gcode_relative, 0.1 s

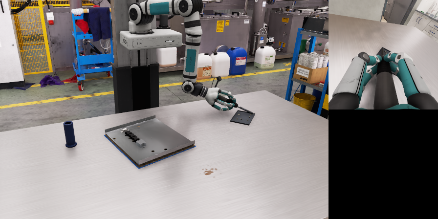R 522 348 53, 52 78 -35, 57 -62 -54, 21, tips 0 -20 146, 18 -9 146, 14 13 145, -6 17 144, -17 -1 145. Base. Camera 1704 -528 650, -85 35 -40, 38 93 0

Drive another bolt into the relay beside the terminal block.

G91 G1 X0.0 Y0.0 Z0.0 A-1.7 B-2.8 C1.5 S22.5
M100 (thumb) 0.0 -1.0 0.0
